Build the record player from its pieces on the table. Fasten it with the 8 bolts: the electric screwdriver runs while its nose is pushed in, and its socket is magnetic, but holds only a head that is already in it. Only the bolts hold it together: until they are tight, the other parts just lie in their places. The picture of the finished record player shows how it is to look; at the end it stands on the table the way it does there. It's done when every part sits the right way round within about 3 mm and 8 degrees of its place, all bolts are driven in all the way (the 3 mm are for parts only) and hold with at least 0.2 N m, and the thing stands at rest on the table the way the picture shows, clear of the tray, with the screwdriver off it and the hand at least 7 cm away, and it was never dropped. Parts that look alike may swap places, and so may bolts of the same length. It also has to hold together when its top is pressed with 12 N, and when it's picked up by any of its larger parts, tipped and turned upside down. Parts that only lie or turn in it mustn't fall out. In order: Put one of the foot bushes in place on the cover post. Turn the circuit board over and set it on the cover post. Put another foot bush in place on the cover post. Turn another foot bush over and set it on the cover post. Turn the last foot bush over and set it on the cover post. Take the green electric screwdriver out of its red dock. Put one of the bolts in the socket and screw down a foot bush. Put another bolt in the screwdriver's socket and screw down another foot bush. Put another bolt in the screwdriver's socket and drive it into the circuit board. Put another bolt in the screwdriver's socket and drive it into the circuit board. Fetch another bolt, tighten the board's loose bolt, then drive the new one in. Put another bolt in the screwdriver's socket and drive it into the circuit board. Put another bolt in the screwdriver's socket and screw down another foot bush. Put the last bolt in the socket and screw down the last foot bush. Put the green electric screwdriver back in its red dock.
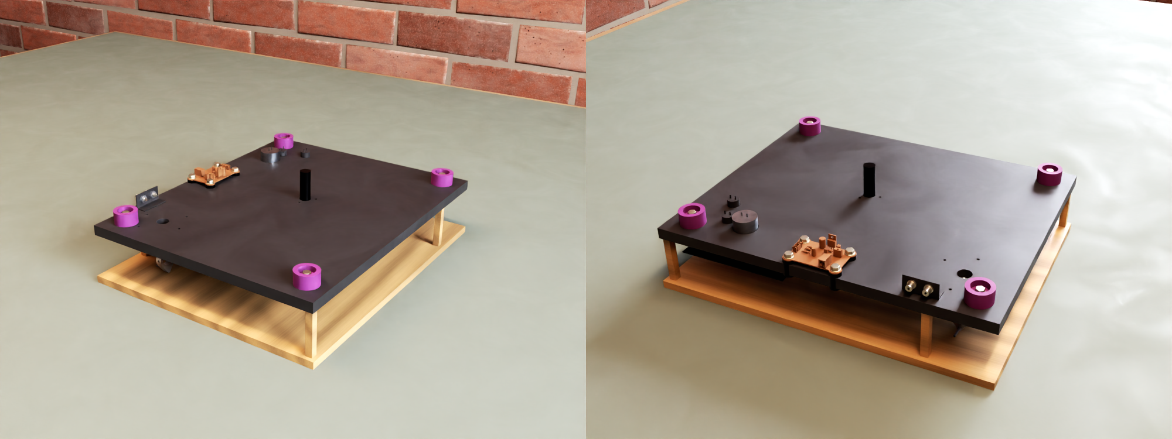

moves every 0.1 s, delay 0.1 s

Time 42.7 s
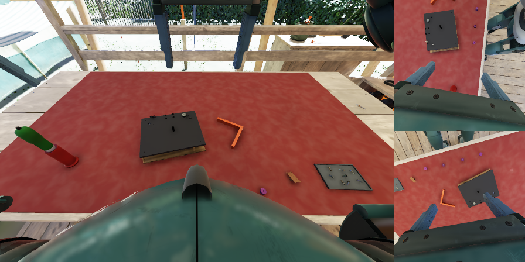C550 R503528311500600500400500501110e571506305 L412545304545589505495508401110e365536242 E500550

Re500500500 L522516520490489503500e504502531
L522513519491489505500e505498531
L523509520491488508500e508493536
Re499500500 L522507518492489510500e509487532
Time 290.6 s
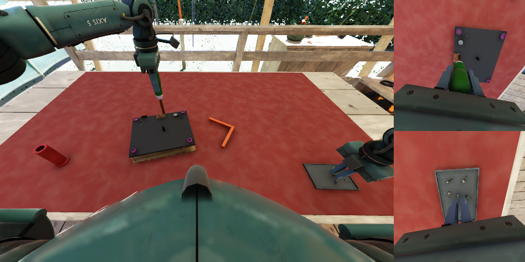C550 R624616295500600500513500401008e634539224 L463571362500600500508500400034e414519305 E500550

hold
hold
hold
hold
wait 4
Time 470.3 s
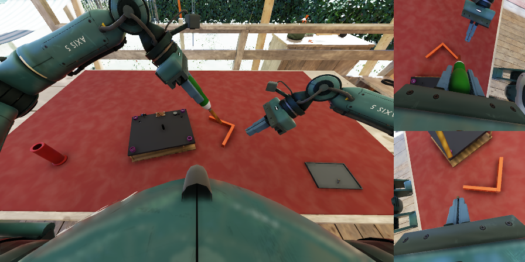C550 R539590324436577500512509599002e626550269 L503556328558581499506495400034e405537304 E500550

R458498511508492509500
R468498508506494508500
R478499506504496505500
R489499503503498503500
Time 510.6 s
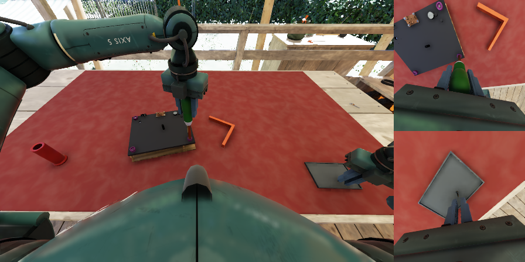C550 R624614289500600500577500436008e633531220 L493573328502600500593499464034e420523309 E500550

L500506500
hold
hold
hold
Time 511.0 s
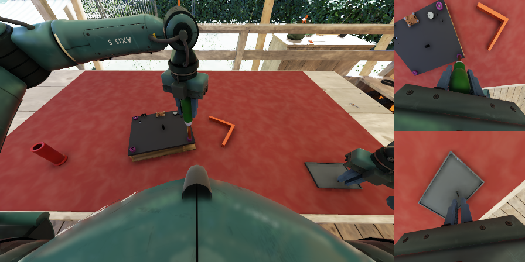C550 R624614289500600500577500436008e633531220 L493573328501600500593499464034e420523309 E500550

hold
hold
L500506500
hold
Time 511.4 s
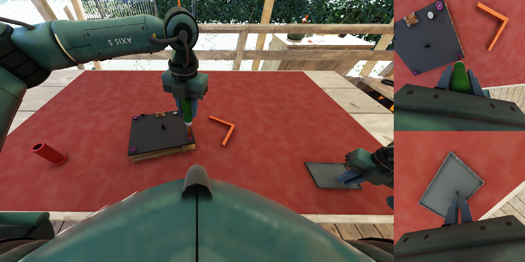C550 R624614289500600500577500436008e633531220 L493573328501600500593499464034e420523309 E500550

hold
hold
hold
Le500516503
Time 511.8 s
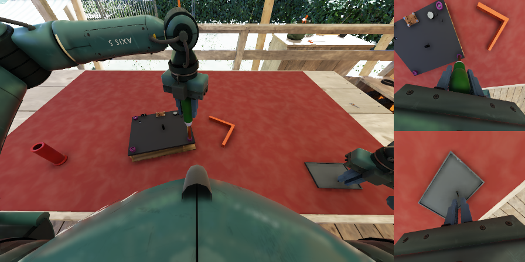C550 R624614289500600500577500436008e633531220 L493573328501600500593499464034e420523309 E500550

hold
hold
hold
L500506500
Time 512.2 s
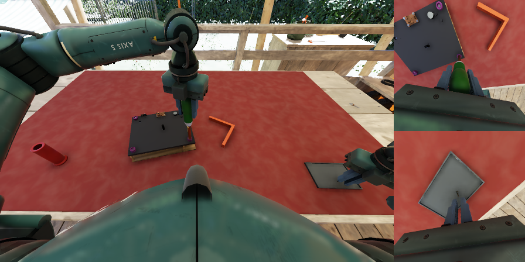C550 R624614289500600500577500436008e633531220 L493573328501600500593499464034e420527310 E500550

hold
hold
hold
hold
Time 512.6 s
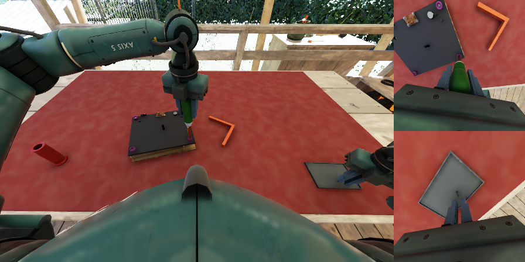C550 R624614289500600500577500436008e633531220 L493574328501600500593499464034e420527310 E500550

hold
hold
L500506500
hold
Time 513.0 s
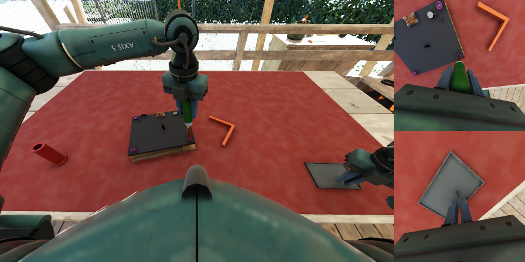C550 R624614289500600500577500436008e633531220 L493574328501600500593499464034e420527310 E500550

hold
hold
hold
hold
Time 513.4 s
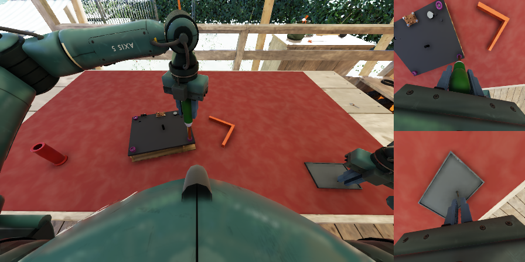C550 R624614289500600500577500436008e633531220 L493574328501600500593499464034e420527310 E500550

hold
hold
hold
hold
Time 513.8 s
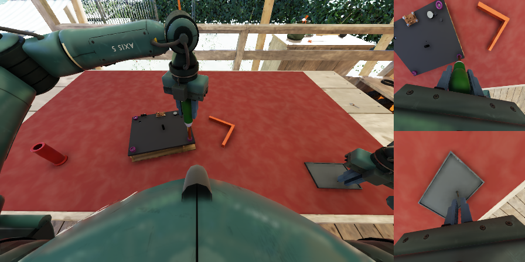C550 R624614289500600500577500436008e633531220 L493574328501600500593499464034e420527310 E500550

hold
L499504500e499512501
L499500500
L500498500500499500500
L500497500
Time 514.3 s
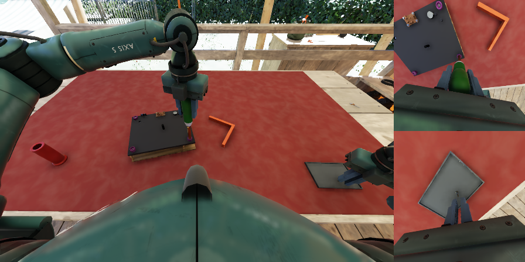C550 R624614289500600500577500436008e633531219 L493573328502600500593499464034e420529310 E500550

L500498500500498500500
L500498500500496500500
L500497500
L500497500501502500500
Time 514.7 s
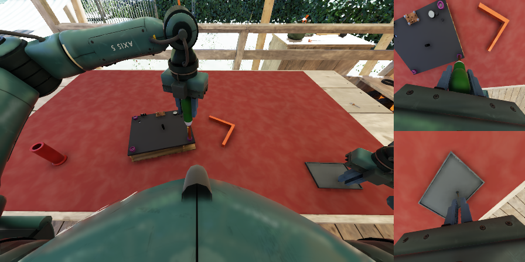C550 R624613289500600500577500436008e633531219 L493572328501600500595499468034e420528310 E500550

L500497500501504500500
L500497500500501500500
L500497500500498500500
L500496500
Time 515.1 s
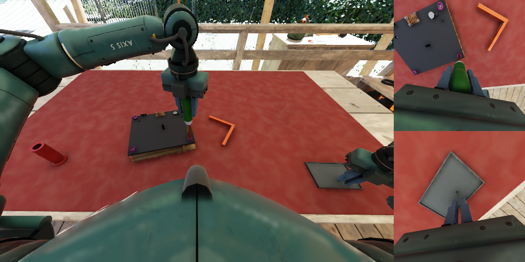C550 R624614289500600500577500436008e633531219 L493572328501600500594499466034e420528310 E500550

L500496500
L500497500
hold
hold
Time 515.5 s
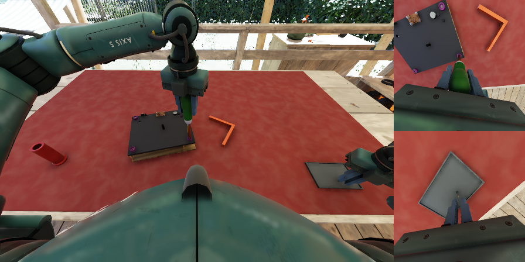C550 R624614289500600500577500436008e633531219 L493570328501600500594499467034e420527310 E500550

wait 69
R500501500
R501505502
R502508504
R502510503
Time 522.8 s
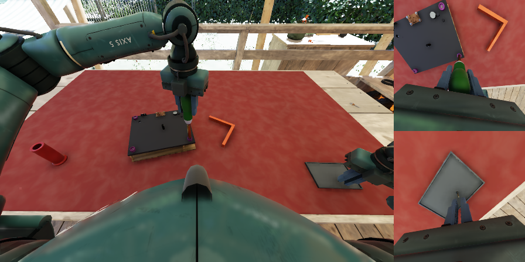C550 R624615289500600500577500436008e633531221 L493571328501600500594499467034e420527310 E500550

R501509501
R501506500
R500504500
hold
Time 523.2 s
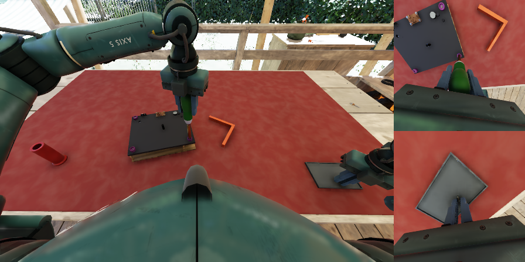C550 R625618290500600500577500436008e633532222 L493571328501600500594499467034e420527310 E500550

R500501500
R500500500500500500492
hold
hold
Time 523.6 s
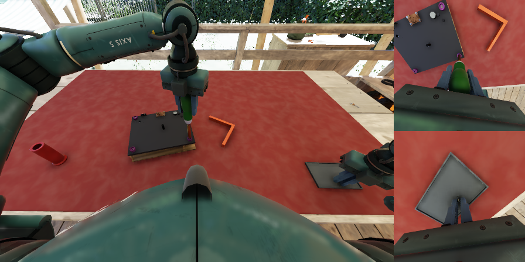C550 R625618290500600500577500436003e633532222 L493571328501600500594499467034e420527310 E500550

hold
hold
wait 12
R500495500500499500500 L500493500500500499500
R498488501500498500500 L501486500500499497500
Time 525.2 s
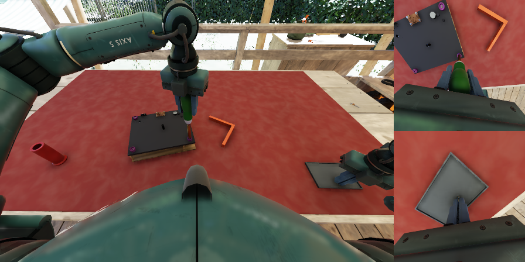C550 R625618290500600500577500436002e633532222 L493570328501600500594499467034e420527309 E500550

R490481504501493502500 L504479500500498489500
R480478508501487505500 L509475501500498478500
R468477513501480508500 L512473502499497470500
R458478516501474510500 L513472502498496466500
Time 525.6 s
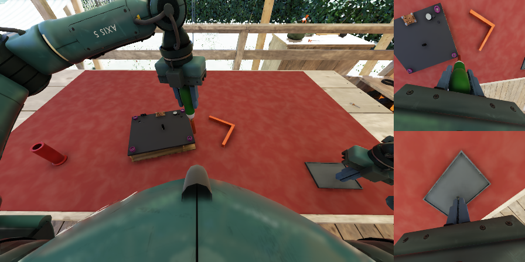C550 R619610292495600501585505447002e633532222 L496561328524597501593478470034e412530307 E500550

R453479517503471510500 L512479502499497472500
R453481516505470511500 L511491501499498482500
R452484516506470511500 L511501500499499490500
R450486518507470511500 L510507499500500495500
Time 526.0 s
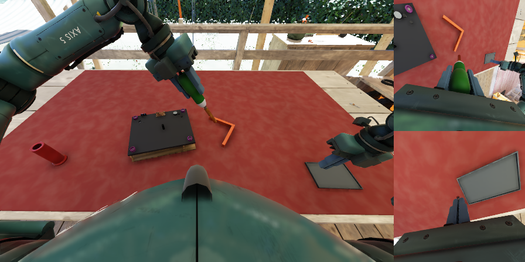C550 R600602299480598501597520487002e635535230 L501555329556583500580446474034e405537304 E500550

R450487519508470511500 L506506499
R452487519509470512500
R451488518511471512500 L501499500
R450488518512471512500
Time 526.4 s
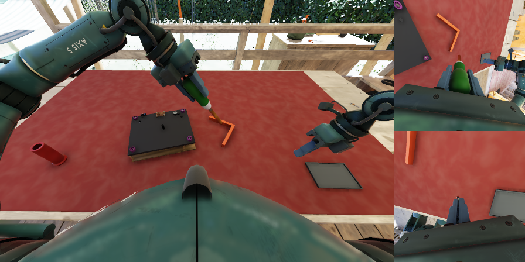C550 R578596307464593500588534533002e634539243 L503557329558582501579444474034e405538304 E500550

R451489518514472512500e495507532
R451489519515472512500
R451490519516473511500
R451492519517473511500
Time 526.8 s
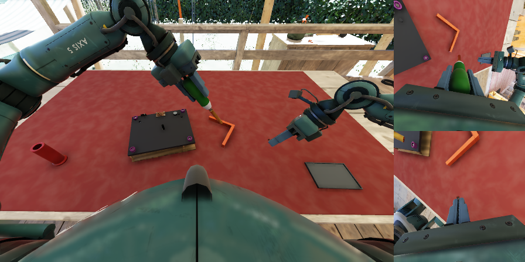C550 R557592315449586500559536572002e631543258 L503557329558582501579445474034e405538304 E500550

R450493519519474512500
R450495519519475512500e484511533
R454497518519478511500
R460498517518481510500
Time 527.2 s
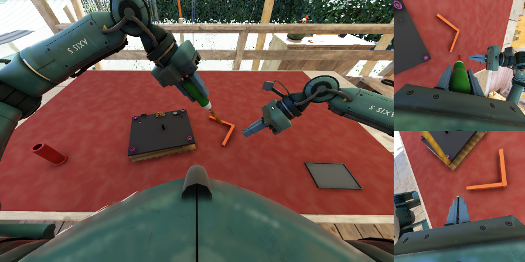C550 R536590323435576500522519596002e625549272 L503558329558582501579445474034e405539304 E500550

R470500513515485508500
R479500509511490505500
R488500504506495503500 L500499500
R495499501502498501500
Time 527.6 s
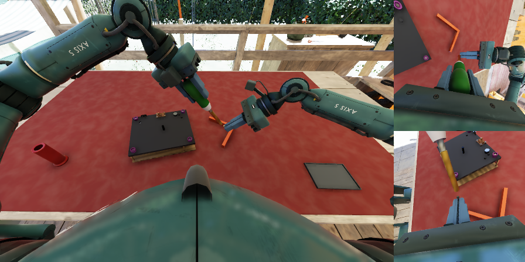C550 R525590328428570500502501600002e620554278 L503558329558582501579445474034e405539304 E500550

hold
hold
R501500500
hold
hold
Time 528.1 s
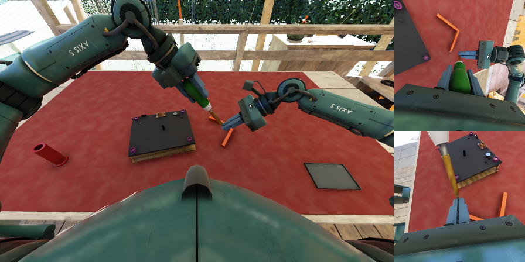C550 R524590328428569500501501600002e620554278 L503558329558582501579444474034e405539304 E500550

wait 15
L500500500
L500502500
L501503500
L502502500
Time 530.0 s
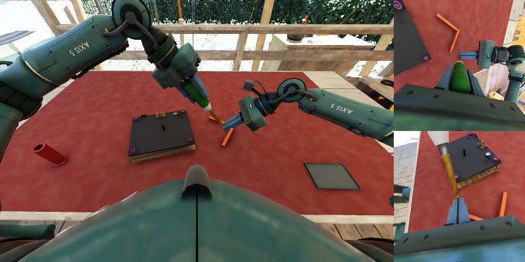C550 R524590328428569500501501600002e620554278 L503559329558582501579444474034e405539304 E500550

L502501500
L501501500
L500502500
L501502499
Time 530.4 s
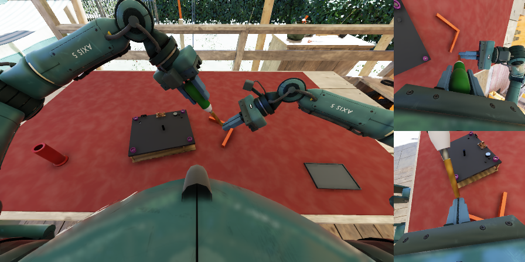C550 R524590328428569500501501600002e620554278 L504560329558582500579444474034e406540304 E500550

hold
L501501500
hold
hold
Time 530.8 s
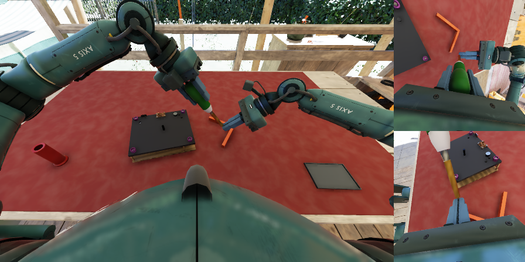C550 R524590328428570500501501600002e620554278 L504560329558582500579444474034e406540304 E500550

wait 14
L501500500502502500500
L501500500505507500500
L501501499509513500500
L501501499513518500500
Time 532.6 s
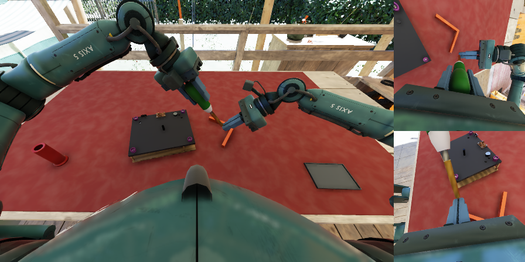C550 R524590328428569500501501600002e620554278 L504560329558582500577446466034e406540304 E500550

L500500499516522500500
L500500499517525500500
L500500500518526500500
L501500500518526500500
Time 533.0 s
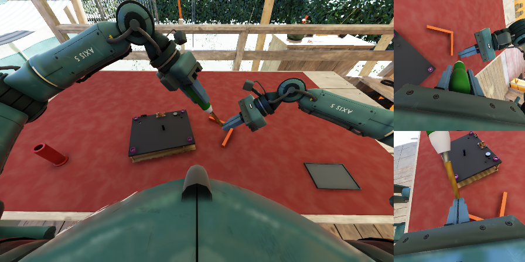C550 R524590328428569500501501600002e620554278 L504560329558581501560458431034e406542304 E500550

L501500499518526500500
R500499500 L501500499518526500500
L500500499518525500500
L500500499517525500500
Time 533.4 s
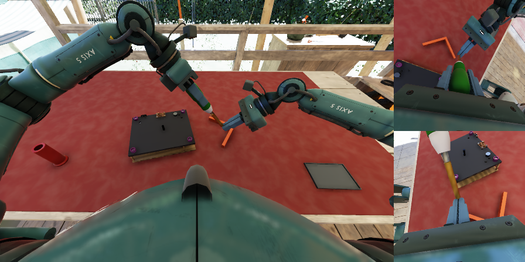C550 R524590328428570500501501600002e620554278 L504560328558581501528480406034e407543304 E500550

L501500499511517500500
L501501499502503500500
L501501499497495500500
L501500500497496500500
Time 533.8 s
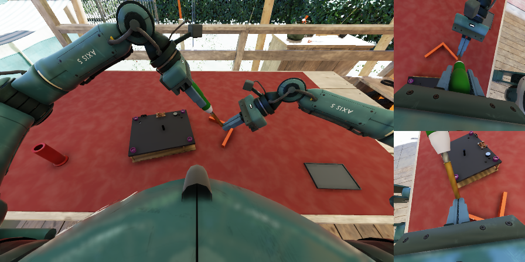C550 R524590328428570500501501600001e620554278 L504560328558581501513492401034e407544304 E500550

hold
hold
hold
hold
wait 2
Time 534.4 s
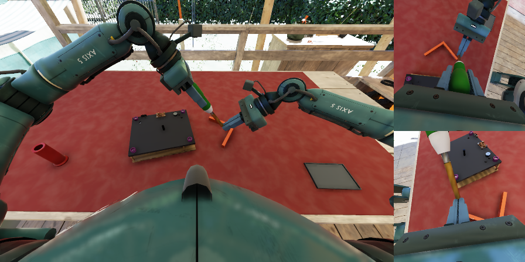C550 R524590328428569500501501600001e620554278 L505560328558582501515490402034e407544305 E500550

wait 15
R499500500500500500514
R499500500500500500508
hold
hold
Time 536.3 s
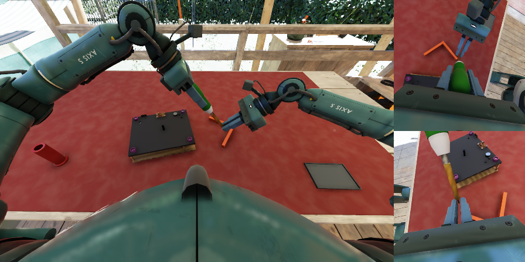C550 R524590328428570500501501600008e620554278 L505561328558582500515490402034e407544305 E500550

hold
hold
R501500500
R507498500
R515494499500500499504
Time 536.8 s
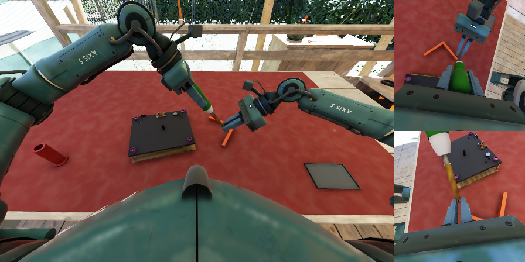C550 R524590328428569500501501600008e620553278 L505561328558581500515490402034e407544305 E500550

R524488497500500495500 L495495499
R531481495500500489510 L489489499500500501500
R539477492500500482500 L479487497500500503500
R547475491500500476507 L469488496500500507500
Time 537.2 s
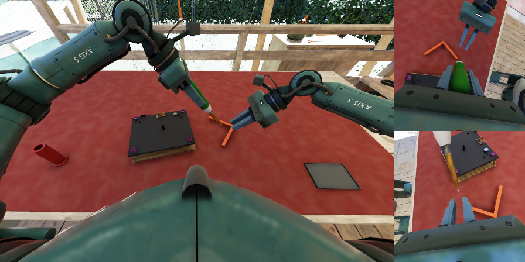C550 R535584326436577500501500600020e624547273 L502558328557582500515490402034e404542303 E500550

R552475490500500472500 L458492492500500511500
R555476491500500470506 L450496489500500514500
R553480492499500471500 L445501487500500516500
R549485493499500473503 L444504486499500517500
